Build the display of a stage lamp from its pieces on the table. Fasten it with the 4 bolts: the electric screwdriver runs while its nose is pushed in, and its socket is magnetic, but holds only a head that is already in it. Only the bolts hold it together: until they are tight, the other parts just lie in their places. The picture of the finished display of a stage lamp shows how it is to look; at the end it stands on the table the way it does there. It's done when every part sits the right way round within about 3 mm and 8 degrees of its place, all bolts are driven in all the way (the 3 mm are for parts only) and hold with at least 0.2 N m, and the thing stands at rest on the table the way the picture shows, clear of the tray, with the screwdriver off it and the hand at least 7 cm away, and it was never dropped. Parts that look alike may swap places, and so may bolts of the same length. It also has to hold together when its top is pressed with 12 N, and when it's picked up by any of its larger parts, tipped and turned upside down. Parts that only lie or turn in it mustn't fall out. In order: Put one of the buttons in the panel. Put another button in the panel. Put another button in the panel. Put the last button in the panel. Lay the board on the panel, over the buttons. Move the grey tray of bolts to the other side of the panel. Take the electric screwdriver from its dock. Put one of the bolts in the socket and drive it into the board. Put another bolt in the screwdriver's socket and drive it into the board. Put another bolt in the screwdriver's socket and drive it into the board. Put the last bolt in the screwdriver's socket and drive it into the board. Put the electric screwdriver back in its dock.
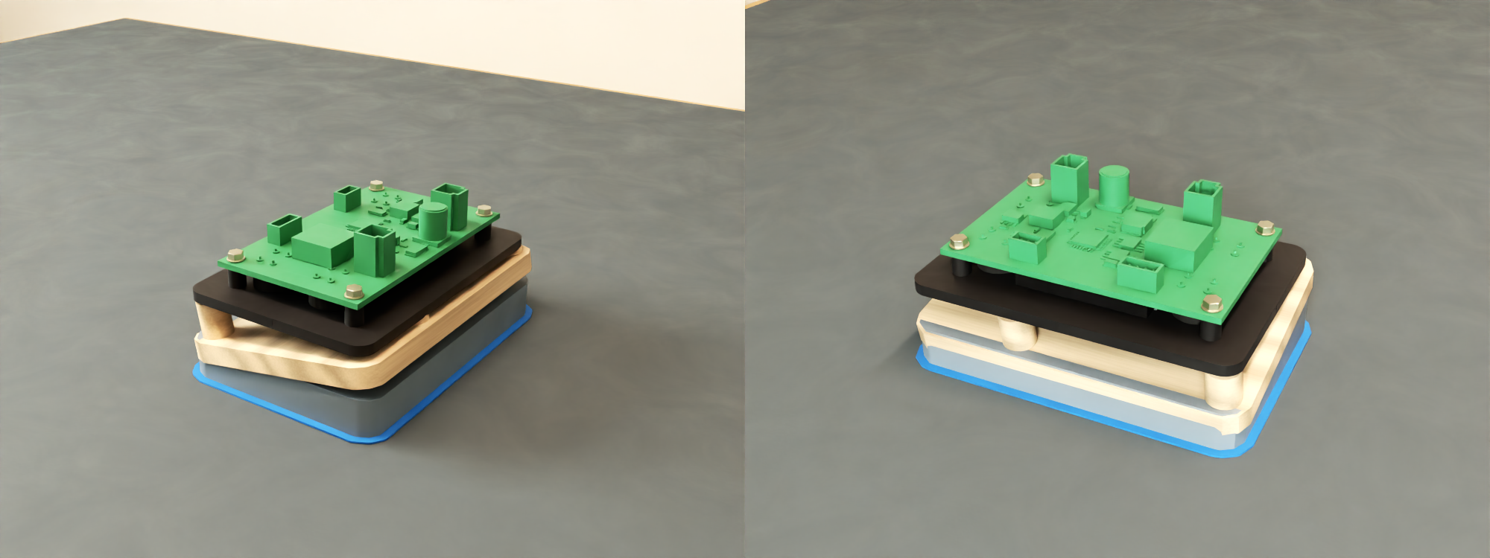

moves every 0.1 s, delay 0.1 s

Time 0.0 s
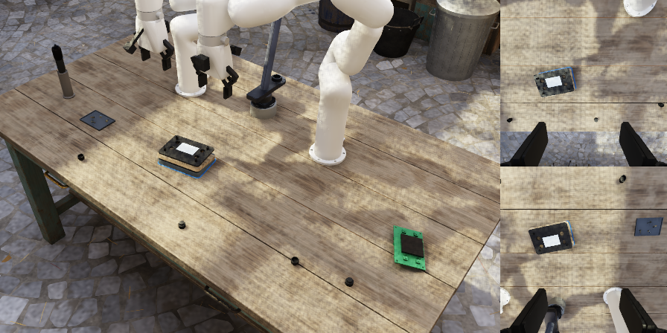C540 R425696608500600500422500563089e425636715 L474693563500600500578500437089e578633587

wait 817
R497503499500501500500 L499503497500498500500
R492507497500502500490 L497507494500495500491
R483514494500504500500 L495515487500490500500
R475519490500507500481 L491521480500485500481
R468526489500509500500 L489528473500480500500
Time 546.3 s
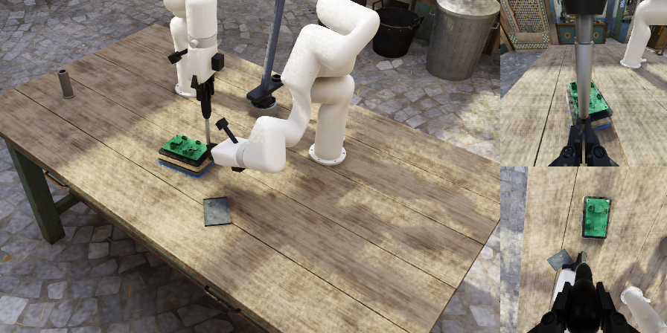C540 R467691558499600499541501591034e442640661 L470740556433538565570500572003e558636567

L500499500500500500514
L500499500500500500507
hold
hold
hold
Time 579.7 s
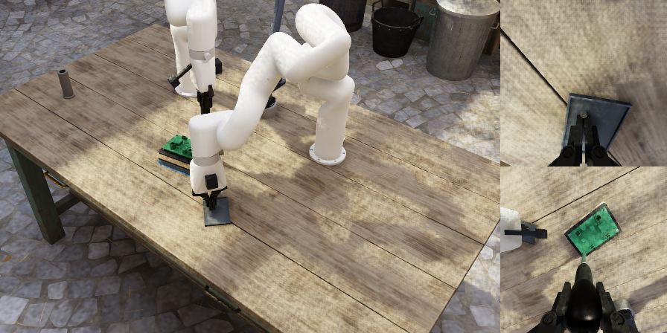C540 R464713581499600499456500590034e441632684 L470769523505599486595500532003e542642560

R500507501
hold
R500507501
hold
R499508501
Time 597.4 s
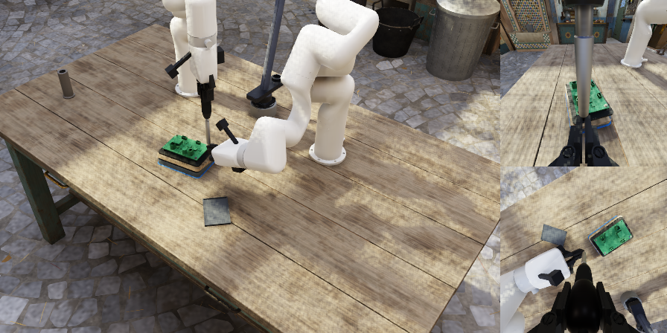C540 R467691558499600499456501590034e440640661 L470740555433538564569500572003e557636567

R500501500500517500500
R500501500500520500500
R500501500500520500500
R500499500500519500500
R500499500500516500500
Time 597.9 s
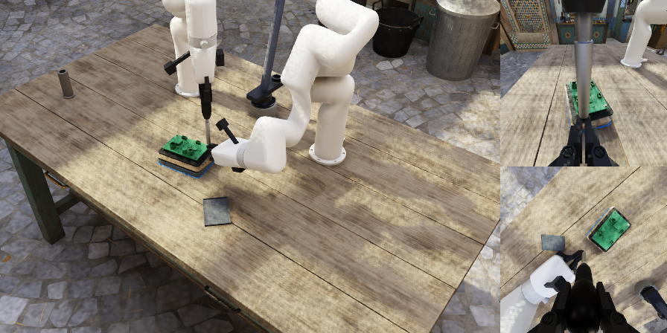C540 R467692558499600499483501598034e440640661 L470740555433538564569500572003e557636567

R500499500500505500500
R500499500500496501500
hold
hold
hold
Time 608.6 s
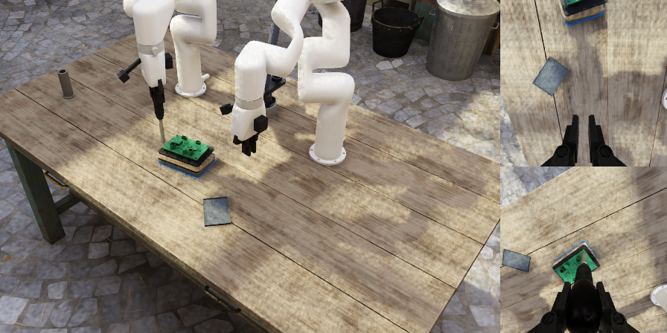C540 R428708580499600499456501590034e438632686 L499723535499600500570500572013e555640623

hold
hold
hold
hold
hold
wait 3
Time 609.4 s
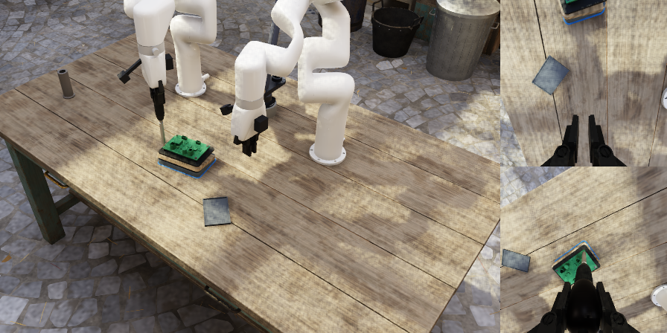C540 R428709580499600499456501590034e438632686 L499724535500600500569500572013e555640623

hold
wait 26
R500500499
R501501499
R501502499
R501502500
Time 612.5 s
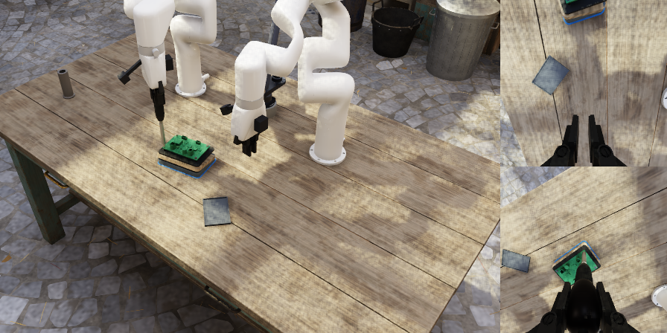C540 R428709580499600499456501590034e438632686 L499724535500600500569500572013e555640623

R500502500
R500502500
hold
R500500500
hold
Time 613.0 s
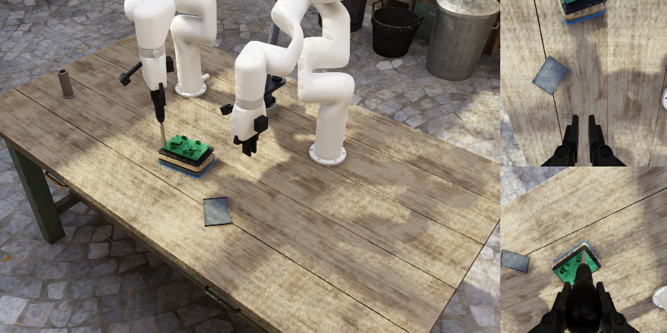C540 R428711580499600499456501590034e438632686 L499724535500600500569500572013e555640623

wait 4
R500501500
R500504500
R500506500
R500506500
R500507500
R500507500
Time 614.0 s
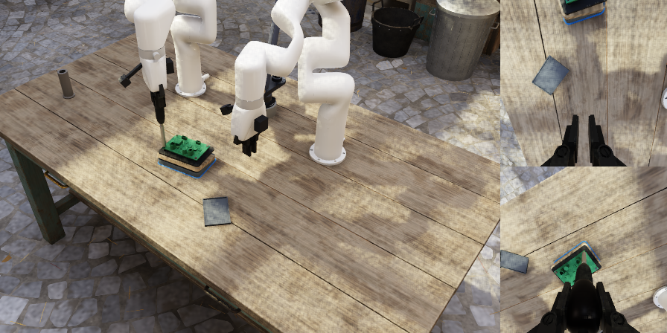C540 R428712580499600499456500590034e438632685 L499724535500600500569500572013e555640623

hold
R500506500
R500507500
hold
hold
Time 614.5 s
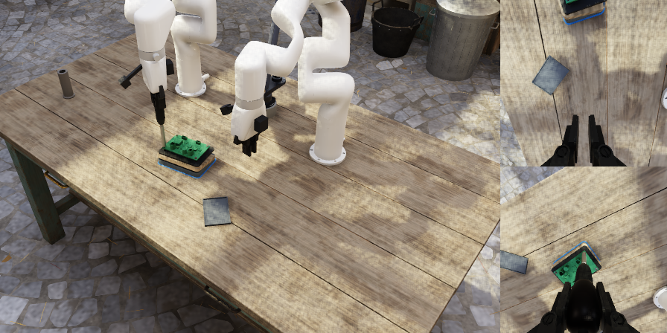C540 R428713579499600500456500590034e438632684 L499724535500600500569500572013e555640623

R500507501
hold
hold
hold
hold
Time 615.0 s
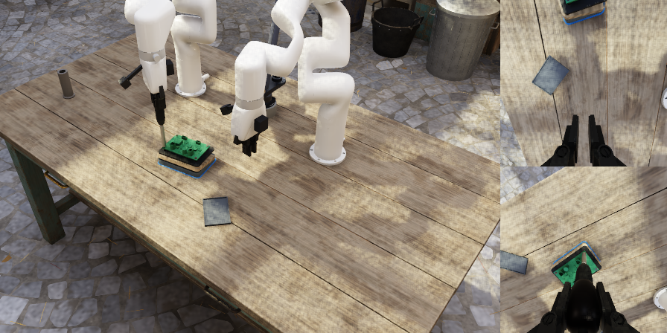C540 R428713579499600500456500590034e438632684 L499724535500600500569500572013e555640623

R500507501
hold
R500507501
hold
hold
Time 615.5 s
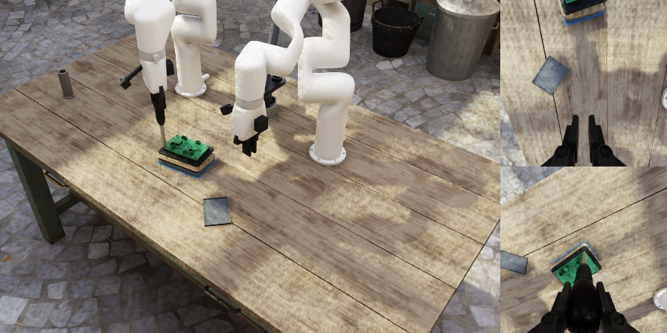C540 R428713579499600499456500590034e438632684 L499724535500600500569500572013e555640623

R500507501
hold
hold
R500507501
hold
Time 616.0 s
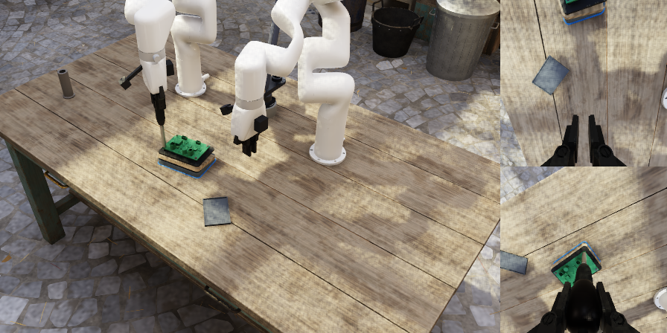C540 R428713579499600499456500590034e438632685 L499724535500600500569500572013e555640623

R500507501
hold
R500507501
hold
R500507500
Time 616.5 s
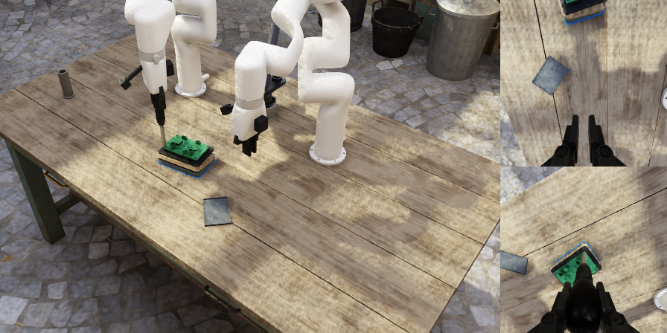C540 R428714580499600499456500590034e438632685 L499724535500600500569500572013e555640623

hold
R500507501
hold
R500507501
hold
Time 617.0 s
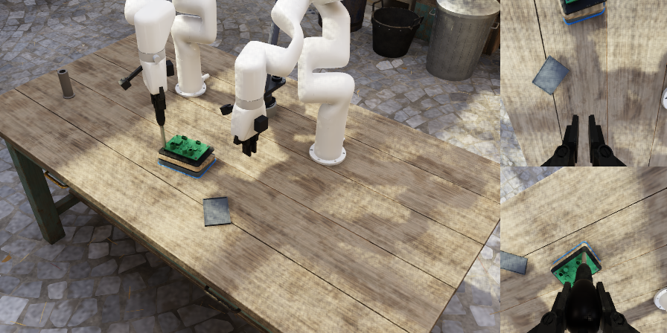C540 R428714579499600499456500590034e438632684 L499724535500600500569500572013e555640623

hold
R500507501
hold
hold
R500508501
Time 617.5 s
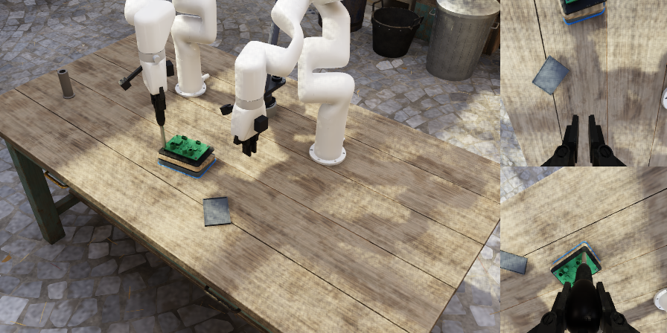C540 R428714579499600499455500589034e438632684 L499724535500600500569500572013e555640623

hold
hold
R500507501
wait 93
R501505501
R501502501
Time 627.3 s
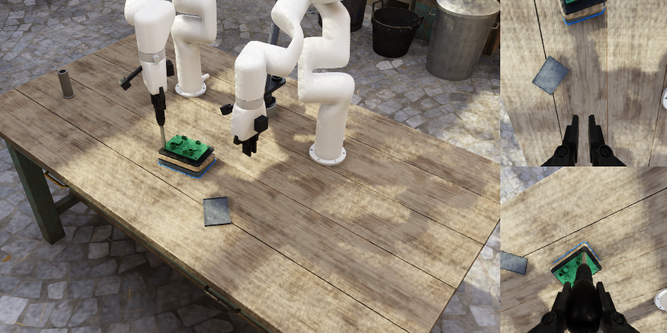C540 R428714579499600499456500590034e438632684 L499724535500600500569500572013e555640623

R500495501
R499487501
R495477504499502500500
R490466508500503500500
R483465515500505499500
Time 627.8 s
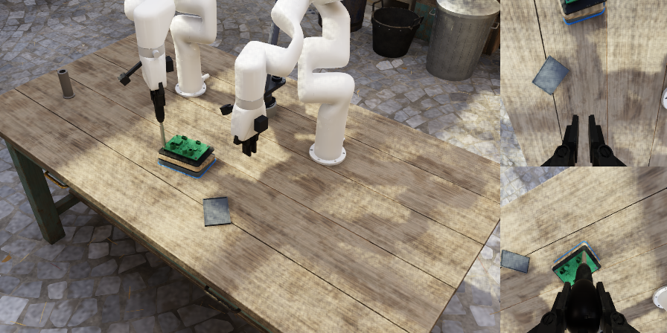C540 R428709580499600498457501590034e438632687 L499724535500600500569500572013e555640623

R477467521501507499500
R470470526500509500500
R469479530501509500500
R463486534500510500500
R461492536500509500500
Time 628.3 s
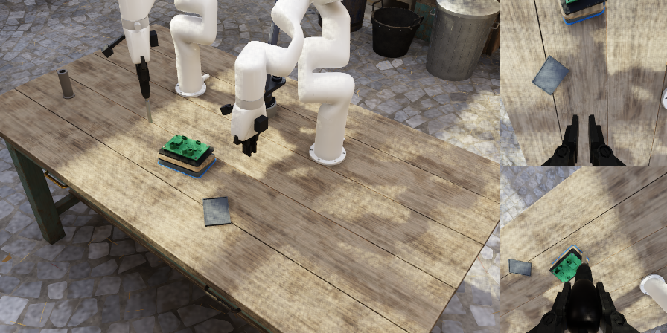C540 R415694592499600498469501595034e440632696 L499724535500600500569500572013e555640623

R461497536501509500500
R462499536501509500500
R460499537500510500500
R461499537500510500500
R460500537500510500500
